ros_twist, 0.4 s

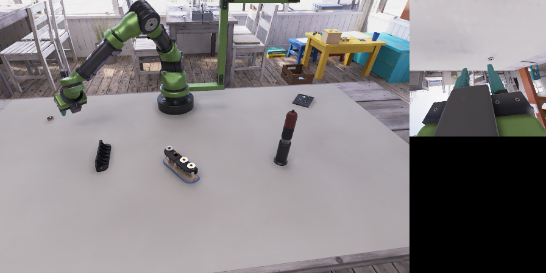R 150 -413 96, -56 -40 -72, 58 -81 0, 44. Camera 1067 -12 604, -80 11 -60, 13 99 1

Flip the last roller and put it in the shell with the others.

twist: {linear: {x: -0.125, y: -0.179, z: -0.054}, angular: {x: -0.20, y: 0.28, z: 0.01}}
gripper: {position: 0.044}
